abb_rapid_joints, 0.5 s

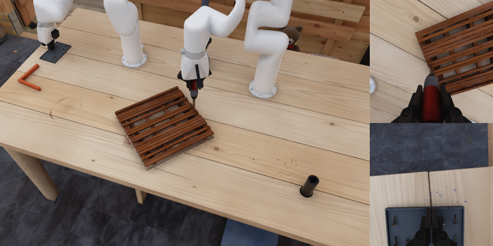R joints -69 14 -12 143 0 12 -165, 123 -774 31, -1 -20 -98, -100 8 0, 2. L joints -9 -29 48 139 23 63 53, 323 75 205, 1 1 -100, 48 -88 0, 32. Camera 1209 348 1122, -59 -21 -78, -32 95 -1
T_ROB_R: MoveAbsJ [-68.9,13.6,-11.8,143.3,0.0,11.9,-165.2], vmax, fine, tool0;
T_ROB_R: g_MoveTo 2.0;
T_ROB_L: MoveAbsJ [-9.0,-28.9,48.4,138.9,23.3,62.8,53.5], vmax, fine, tool0;
T_ROB_L: g_MoveTo 31.8;

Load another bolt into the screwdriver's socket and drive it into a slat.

T_ROB_R: MoveAbsJ [-68.5,12.4,-12.3,143.4,-0.6,13.2,-164.8], vmax, fine, tool0;
T_ROB_R: g_MoveTo 0.0;
T_ROB_L: MoveAbsJ [-6.2,-27.7,46.4,139.9,21.8,61.0,54.9], vmax, fine, tool0;
T_ROB_L: g_MoveTo 0.0;
